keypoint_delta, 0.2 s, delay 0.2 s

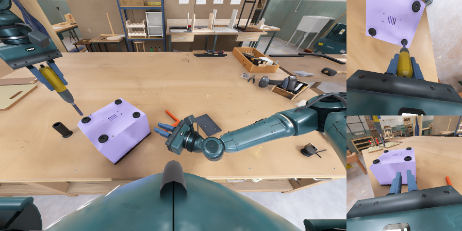R -55 357 277, -83 18 53, 52 -9 85, 15. L -384 202 340, 0 100 0, -56 0 -83, 29. Base. Head 0 46. Camera 544, 0 72 69, 100 0 0

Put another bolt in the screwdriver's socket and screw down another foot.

R491501517491509471476485471 L500500500516499524484499476 B500500500 E500499
